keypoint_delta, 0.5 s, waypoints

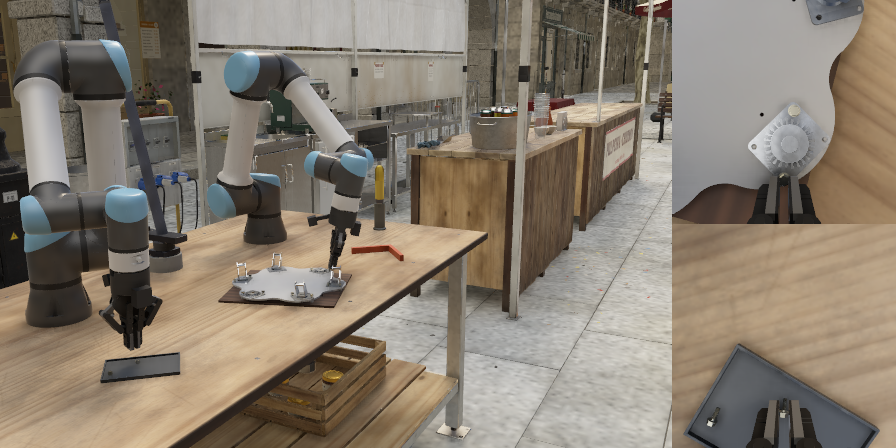R -415 518 1267, -6 100 6, 71 0 70, 7. L -16 525 1825, -22 97 -2, -8 0 100, 6. Camera 576, 0 23 97, 100 2 0

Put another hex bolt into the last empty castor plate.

R500505500495500502506500504 L500500500500500494499500506
